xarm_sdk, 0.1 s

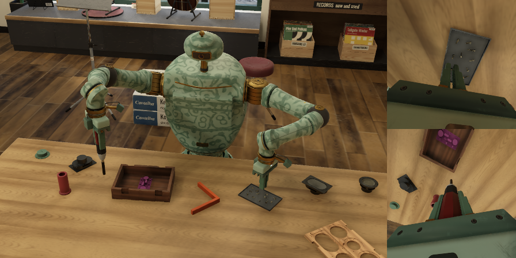R 663 -313 255, 1 -1 -100, 73 69 0, 31. L 530 296 42, 0 0 -100, 86 -51 0, 6. Base. Camera 1925 230 1089, -86 -13 -50, -16 99 1
right.set_servo_cartesian([663.2, -312.7, 254.9, -179.9, 0.5, 133.4])
right.set_gripper_position(243)
left.set_servo_cartesian([529.7, 295.8, 42.0, 179.8, 0.2, 59.3])
left.set_gripper_position(50)
base.move(0.0, 0.0, 0.0)

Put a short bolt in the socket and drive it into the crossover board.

right.set_servo_cartesian([662.8, -312.6, 256.2, -180.0, 0.4, 133.3])
right.set_gripper_position(3)
left.set_servo_cartesian([529.5, 295.8, 41.9, 179.8, 0.1, 59.3])
left.set_gripper_position(64)
